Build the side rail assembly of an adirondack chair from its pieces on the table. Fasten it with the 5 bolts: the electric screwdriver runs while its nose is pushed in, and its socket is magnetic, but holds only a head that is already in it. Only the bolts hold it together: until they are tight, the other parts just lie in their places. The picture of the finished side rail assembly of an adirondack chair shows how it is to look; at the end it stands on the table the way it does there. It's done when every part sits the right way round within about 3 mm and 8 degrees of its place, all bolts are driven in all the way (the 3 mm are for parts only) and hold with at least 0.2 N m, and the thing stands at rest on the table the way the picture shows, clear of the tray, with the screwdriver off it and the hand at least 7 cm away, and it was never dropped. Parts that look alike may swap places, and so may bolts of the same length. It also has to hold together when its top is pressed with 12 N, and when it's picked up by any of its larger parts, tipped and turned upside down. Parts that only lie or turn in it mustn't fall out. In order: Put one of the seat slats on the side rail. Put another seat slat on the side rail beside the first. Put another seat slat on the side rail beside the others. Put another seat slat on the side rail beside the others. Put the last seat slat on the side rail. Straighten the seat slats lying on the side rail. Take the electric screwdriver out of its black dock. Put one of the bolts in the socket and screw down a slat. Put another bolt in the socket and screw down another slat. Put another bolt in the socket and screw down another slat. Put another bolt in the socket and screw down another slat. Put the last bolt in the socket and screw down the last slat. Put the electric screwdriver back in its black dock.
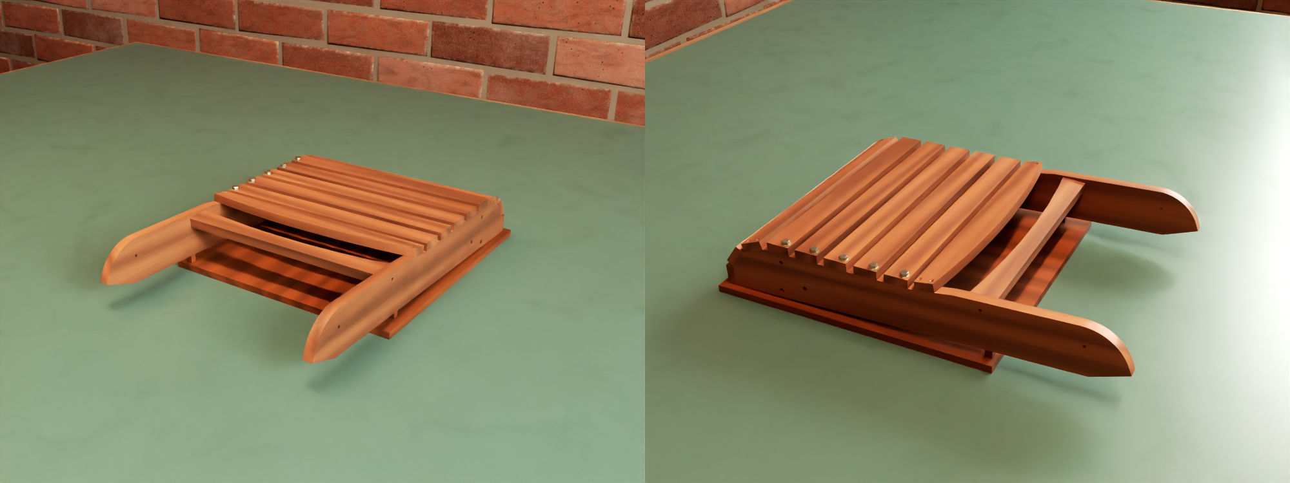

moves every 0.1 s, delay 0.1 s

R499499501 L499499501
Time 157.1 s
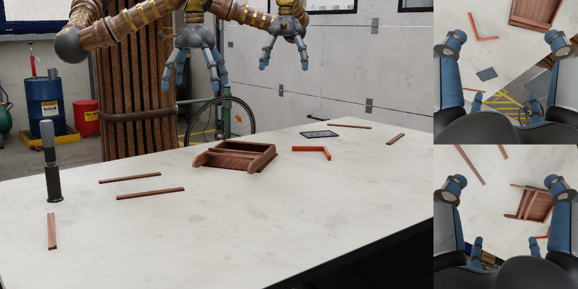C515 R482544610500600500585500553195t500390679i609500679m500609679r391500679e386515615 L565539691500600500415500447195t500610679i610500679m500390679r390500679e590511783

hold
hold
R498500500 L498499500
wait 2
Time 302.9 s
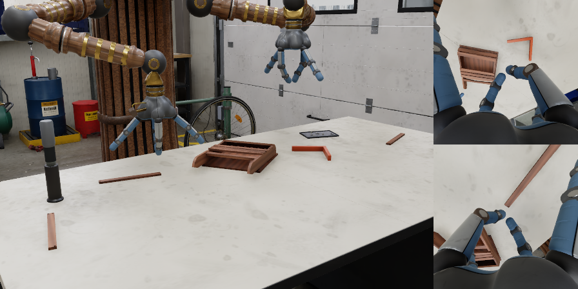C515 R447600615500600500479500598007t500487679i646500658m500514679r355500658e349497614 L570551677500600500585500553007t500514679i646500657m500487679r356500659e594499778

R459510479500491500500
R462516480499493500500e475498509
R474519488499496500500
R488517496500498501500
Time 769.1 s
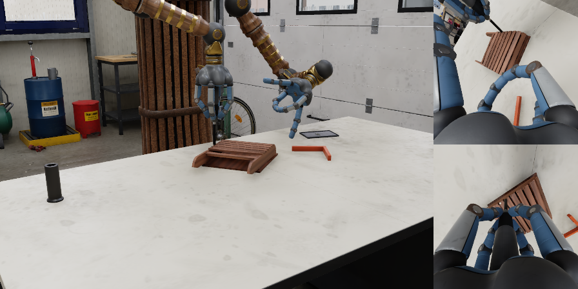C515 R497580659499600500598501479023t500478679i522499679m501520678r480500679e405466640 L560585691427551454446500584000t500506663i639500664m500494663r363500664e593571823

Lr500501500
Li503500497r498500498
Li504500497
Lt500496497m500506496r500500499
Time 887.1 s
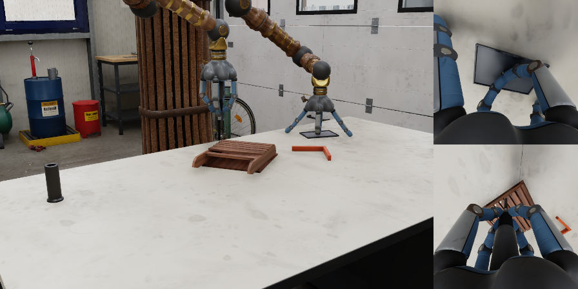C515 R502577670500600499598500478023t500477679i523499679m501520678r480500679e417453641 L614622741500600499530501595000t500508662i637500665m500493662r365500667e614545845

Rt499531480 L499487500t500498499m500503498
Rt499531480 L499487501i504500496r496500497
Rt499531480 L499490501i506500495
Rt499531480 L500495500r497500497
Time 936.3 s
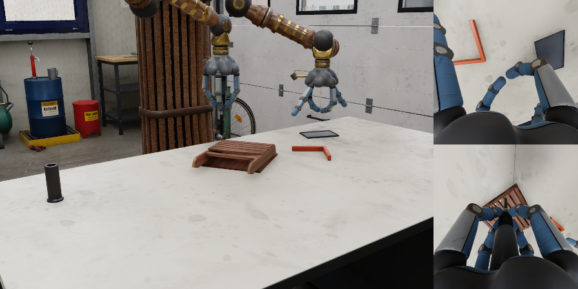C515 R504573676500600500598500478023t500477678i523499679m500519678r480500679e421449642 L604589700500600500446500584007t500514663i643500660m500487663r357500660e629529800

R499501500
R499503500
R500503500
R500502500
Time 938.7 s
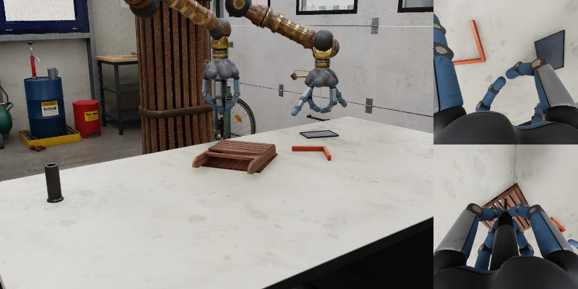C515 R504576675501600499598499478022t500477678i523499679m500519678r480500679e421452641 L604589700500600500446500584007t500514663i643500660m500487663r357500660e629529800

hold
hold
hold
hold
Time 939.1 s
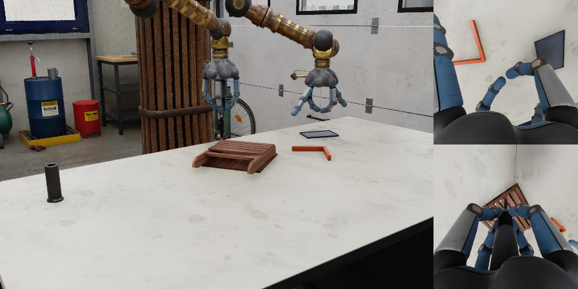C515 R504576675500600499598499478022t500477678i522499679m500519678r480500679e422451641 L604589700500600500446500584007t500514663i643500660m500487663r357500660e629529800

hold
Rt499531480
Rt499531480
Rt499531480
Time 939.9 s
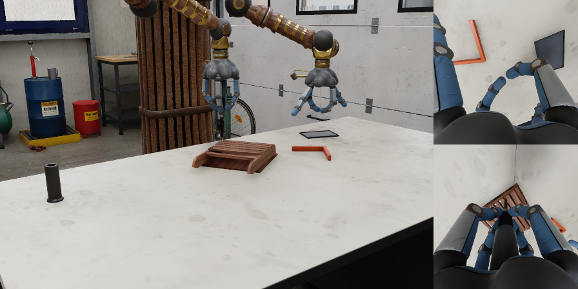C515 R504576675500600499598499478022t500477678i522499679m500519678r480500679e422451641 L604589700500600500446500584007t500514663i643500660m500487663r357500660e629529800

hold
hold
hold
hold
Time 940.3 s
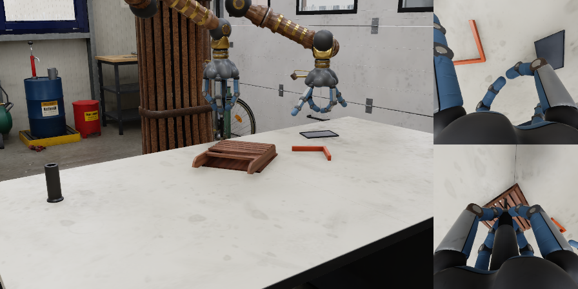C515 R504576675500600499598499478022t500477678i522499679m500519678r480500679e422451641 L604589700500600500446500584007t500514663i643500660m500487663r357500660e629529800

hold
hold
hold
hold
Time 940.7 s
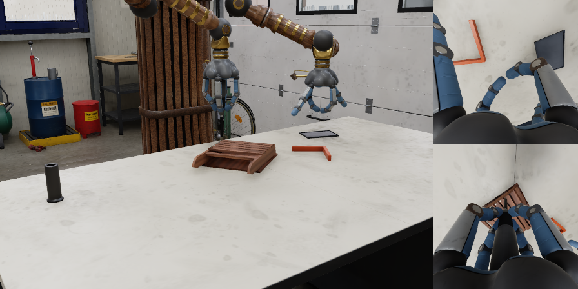C515 R504576675500600499598499478022t500477678i522499679m500519678r480500679e422451641 L604589700500600500446500584007t500514663i643500660m500487663r357500660e629529800

hold
hold
hold
hold
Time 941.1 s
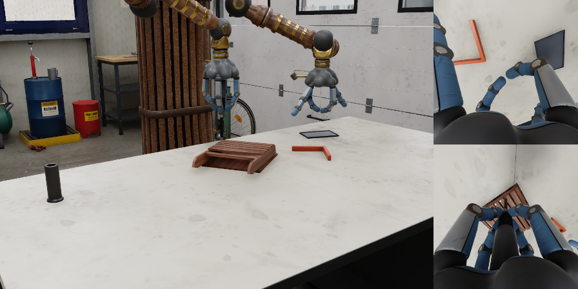C515 R504576675500600499598499478022t500477678i522499679m500519678r480500679e422451641 L604589700500600500446500584007t500514663i643500660m500487663r357500660e629529800

hold
hold
hold
hold
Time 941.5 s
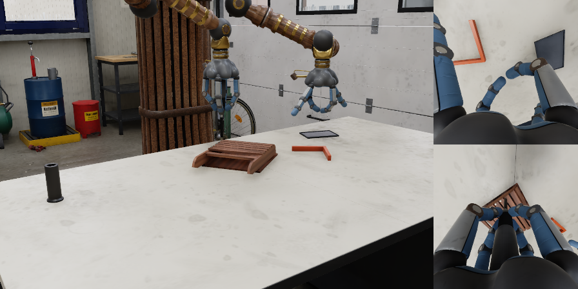C515 R504576675500600499598499478022t500477678i522499679m500519678r480500679e422451641 L604589700500600500446500584007t500514663i643500660m500487663r357500660e629529800

hold
hold
hold
hold
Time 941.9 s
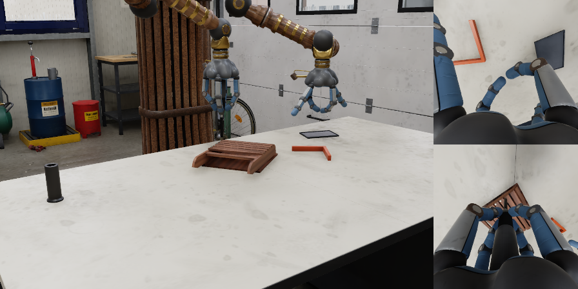C515 R504576675500600499598499478022t500477678i522499679m500519678r480500679e422451641 L604589700500600500446500584007t500514663i643500660m500487663r357500660e629529800

Rt499531480
hold
Rt499531480
hold
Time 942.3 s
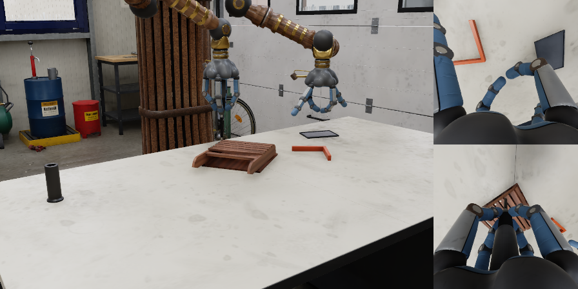C515 R504576675500600499598499478022t500477678i523499679m500519678r480500679e422451641 L604589700500600500446500584007t500514663i643500660m500487663r357500660e629529800

Rt499531480
Rt499531480
Rt499531480
hold
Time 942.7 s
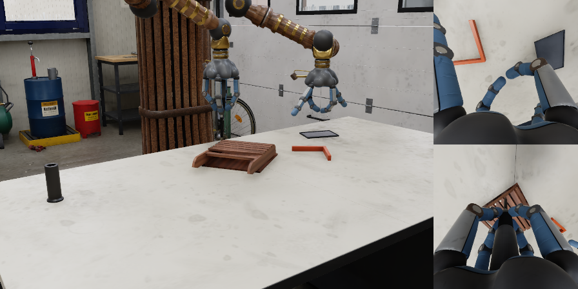C515 R504576675500600499598499478022t500477678i522499679m500519678r480500679e422451641 L604589700500600500446500584007t500514663i643500660m500487663r357500660e629529800

hold
hold
Rt499531480
Rt499531480
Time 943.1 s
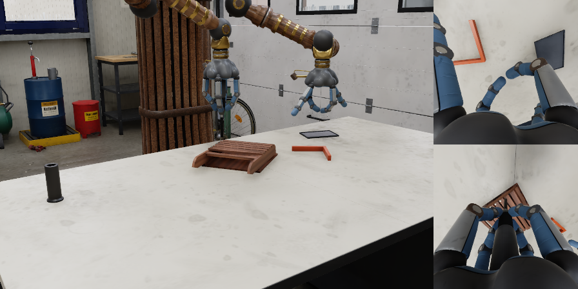C515 R504576675500600499598499478022t500477678i522500679m500519678r480500679e422451641 L604589700500600500446500584007t500514663i643500660m500487663r357500660e629529800

Rt499531480
hold
Rt499531480
Rt499531480
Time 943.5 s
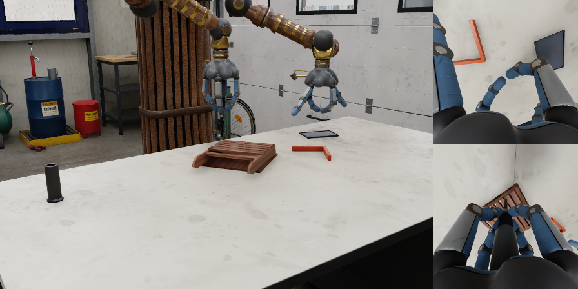C515 R504576675500600499598499478022t500477678i522499679m500519678r480500679e422451641 L604589700500600500446500584007t500514663i643500660m500487663r357500660e629529800

Rt499531480
Rt499531479
Rt499531480
Rt499531480
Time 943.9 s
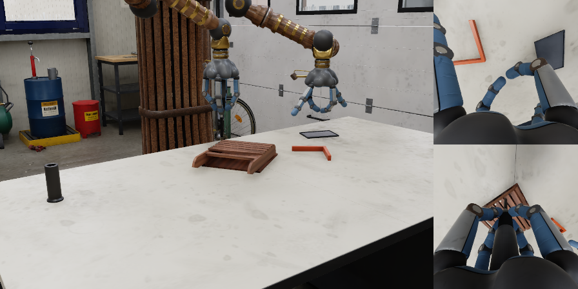C515 R504576675500600499598499478022t500477678i522499679m500519678r480500679e422451641 L604589700500600500446500584007t500514663i643500660m500487663r357500660e629529800

Rt499531480
Rt499531480
Rt499531480
Rt499531480
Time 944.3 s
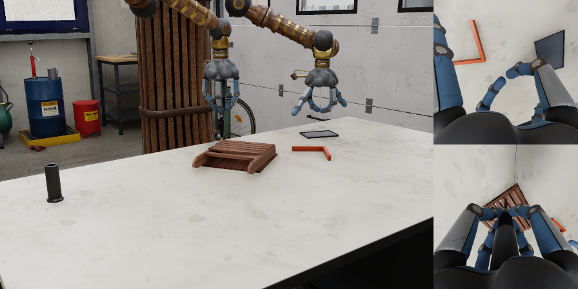C515 R504576675500600499598499478022t500477678i522499679m500519678r480500679e422451641 L604589700500600500446500584007t500514663i643500660m500487663r357500660e629529800

Rt499531480
Rt499531480
Rt499531480
Rt499531480
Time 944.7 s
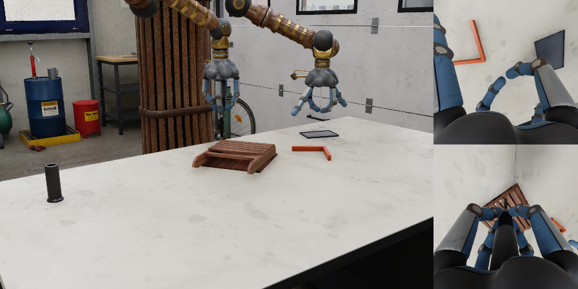C515 R504576675500600499598499478022t500477678i522499679m500519678r480500679e422451641 L604589700500600500446500584007t500514663i643500660m500487663r357500660e629529800

Rt499531480
Rt499531480
Rt499531480
Rt499531480
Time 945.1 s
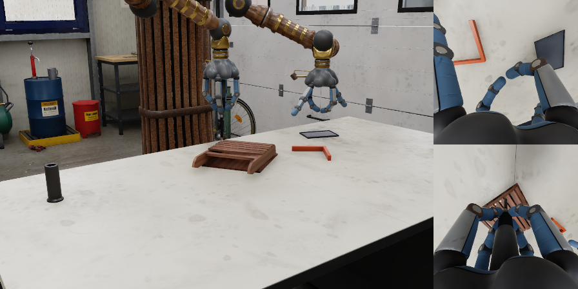C515 R504576675500600499598499478022t500477678i522499679m500519678r480500679e422451641 L604589700500600500446500584007t500514663i643500660m500487663r357500660e629529800

Rt499531479
Rt499531479
Rt499531480
R499501501t499531480
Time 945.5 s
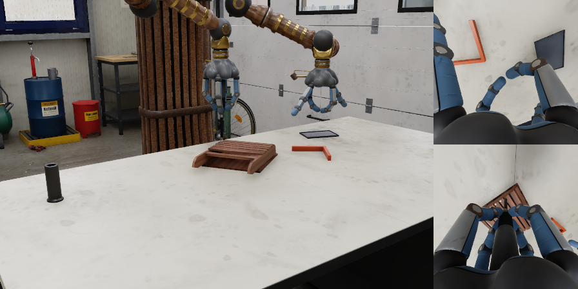C515 R504576675500600499598499478022t500477678i522499679m500519678r480500679e422451641 L604589700500600500446500584007t500514663i643500660m500487663r357500660e629529800

R499498502t499531480
R499496502t499531479
R499496501t499531480
R499494500t499531480
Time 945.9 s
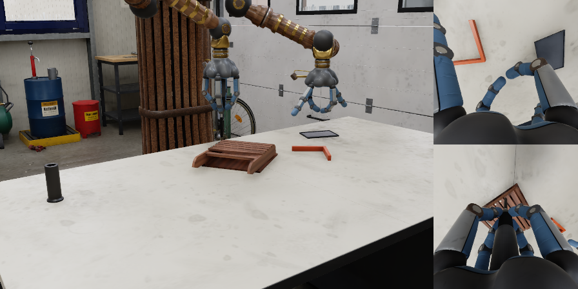C515 R504575676500600499598500478022t500477678i523499679m500519678r480500679e422451641 L604589700500600500446500584007t500514663i643500660m500487663r357500660e629529800

R499492501t499531480
R499493502t499531480
Rt499531480
Rt499531479
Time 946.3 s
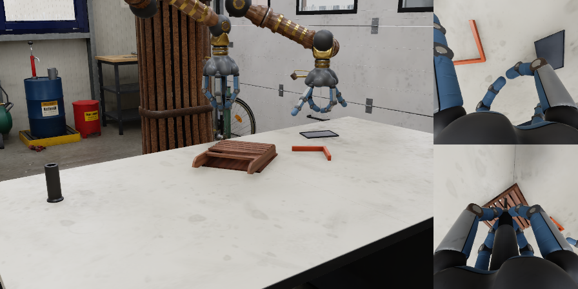C515 R504573676501600500598499478022t500477678i523499679m500519678r480500679e421450642 L604589700500600500446500584007t500514663i643500660m500487663r357500660e629529800

Rt499531479
Rt499531480
Rt499531480
Rt499531480
Rt499531479
Rt499531479
Rt499531480
Rt499531480
Rt499531480
Rt499531479
Rt499531479
Rt499531480
Rt499531480
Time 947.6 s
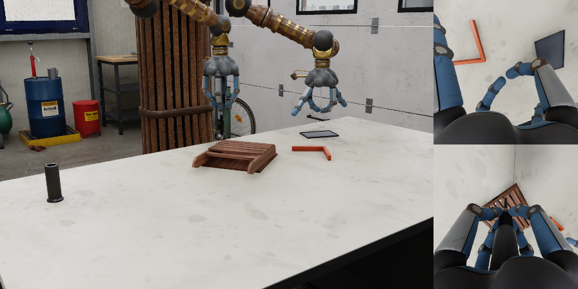C515 R504573676501600500598499478022t500477678i523499679m500519678r480500679e421450642 L604589700500600500446500584007t500514663i643500660m500487663r357500660e629529800

Rt499531480
Rt499531479
Rt499531479
Rt499531480
Rt499531480
Rt499531480
Rt499531480
Rt499531479
Rt499531479
Rt499531480
Rt499531480
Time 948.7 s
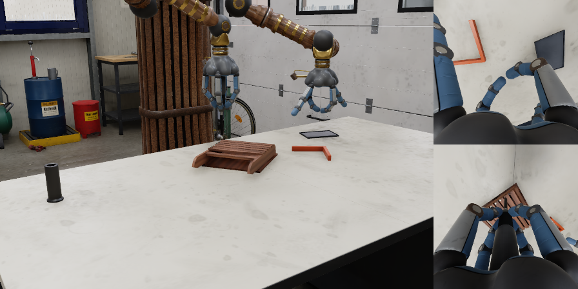C515 R504573676501600500598499478022t500477678i523499679m500519678r480500679e421450642 L604589700500600500446500584007t500514663i643500660m500487663r357500660e629529800

Rt499531480
Rt499531480
Rt499531479
Rt499531479
Rt499531480
Rt499531480
Rt499531480
Rt499531480
Rt499531479
Rt499531479
Rt499531480
Rt499531480
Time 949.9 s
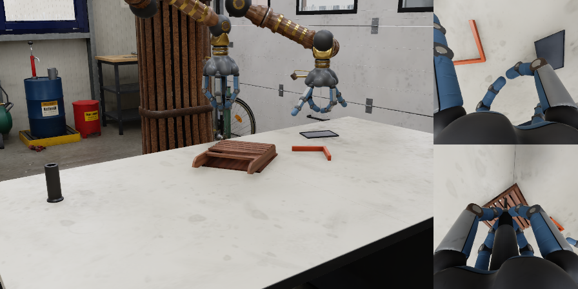C515 R504573676501600500598499478022t500477678i523499679m500519678r480500679e421450642 L604589700500600500446500584007t500514663i643500660m500487663r357500660e629529800

Rt499531480
Rt499531480
hold
Rt499531479
Rt499531479
Rt499531480
Rt499531480
Rt499531480
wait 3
Rt499531479
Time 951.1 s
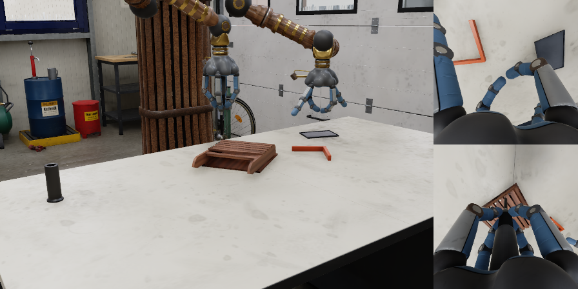C515 R504573676501600500598499478022t500477678i523499679m500519678r480500679e421450642 L604589700500600500446500584007t500514663i643500660m500487663r357500660e629529800

Rt499531479
Rt499531480
Rt499531480
Rt499531480
hold
hold
hold
Rt499531479
Rt499531479
Rt499531480
Rt499531480
Rt499531480
hold
hold
hold
Rt499531479
Rt499531479
Rt499531480
Rt499531480
Rt499531480
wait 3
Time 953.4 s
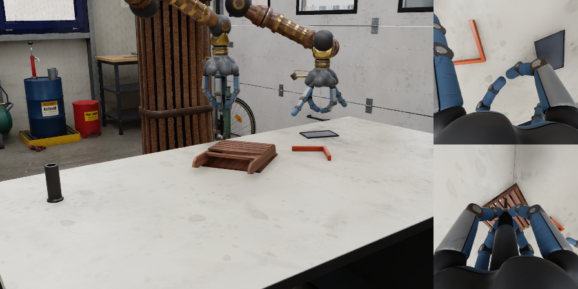C515 R504573676501600500598499478022t500477678i523499679m500519678r480500679e421450642 L604589700500600500446500584007t500514663i643500660m500487663r357500660e629529800

Rt499531479
Rt499531479
hold
Rt499531480
Rt499531480
Rt499531480
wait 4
Rt499531479
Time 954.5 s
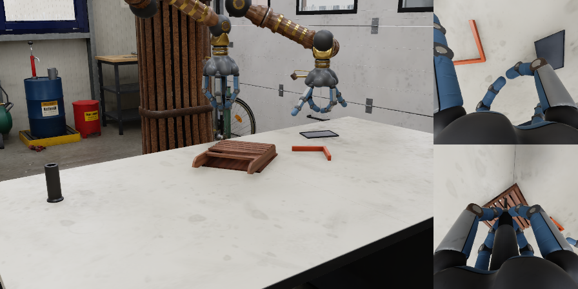C515 R504573676501600500598499478022t500477678i523499679m500519678r480500679e421450642 L604589700500600500446500584007t500514663i643500660m500487663r357500660e629529800

Rt499531479
hold
Rt499531480
Rt499531480
hold
Rt499531479
Rt499531479
hold
Rt499531480
Rt499531480
R499500501
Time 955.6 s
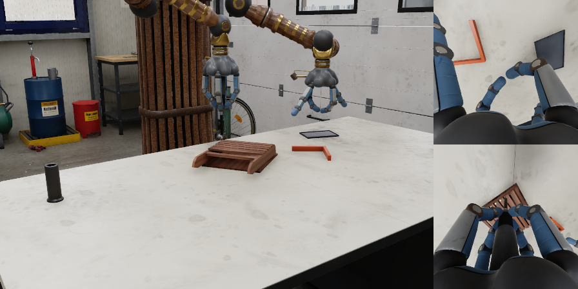C515 R504573676501600500598499478022t500477678i523499679m500519678r480500679e421450642 L604589700500600500446500584007t500514663i643500660m500487663r357500660e629529800

R499503500t499531479
R499503500t499531479
R499502501t499531479
R499501501t499531480
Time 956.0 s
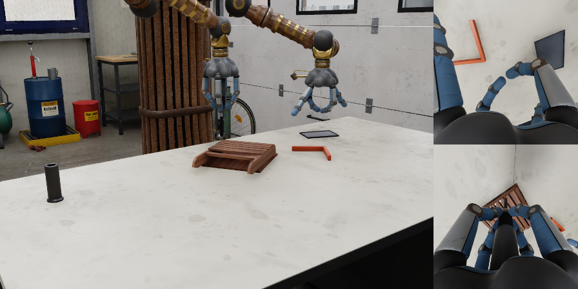C515 R504575676501600500598499478022t500477678i523499679m500519678r480500679e421451641 L604589700500600500446500584007t500514663i643500660m500487663r357500660e629529800

R500501500t499531480
Rt499531479
R500499500t499531479
R500500500t499531479
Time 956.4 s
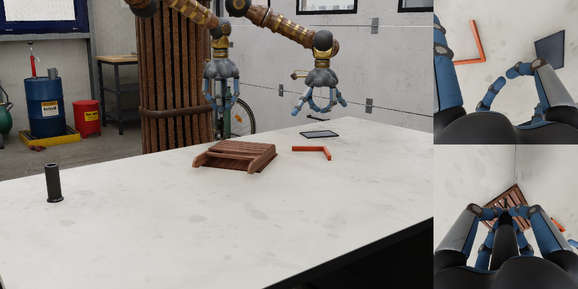C515 R504576675500600500598500478022t500477678i523499679m501519678r480500679e421452641 L604589700500600500446500584007t500514663i643500660m500487663r357500660e629529800

R501500501
R500500502t499531479
R499500502t499531479
R498500502t499531479
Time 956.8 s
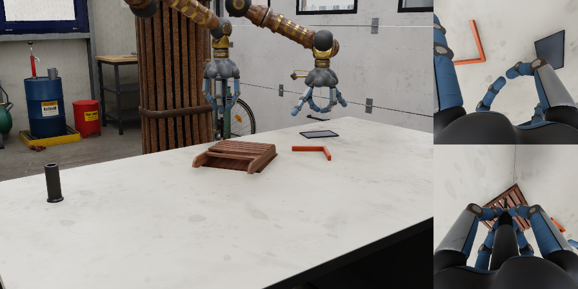C515 R505576676500600500598500478022t500477678i523499679m500519678r480500679e422452641 L604589700500600500446500584007t500514663i643500660m500487663r357500660e629529800

R497500501
Rt499531480
R499500499t499531480e501500500
Rt499531479
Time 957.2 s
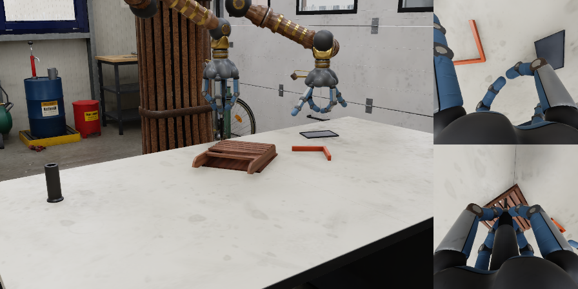C515 R504576676500600499598499478022t500477678i523499679m500519678r480500679e421452641 L604589700500600500446500584007t500514663i643500660m500487663r357500660e629529800

R500499501t499531479
R500501502t499531479
R499501501t499531479
R499501501
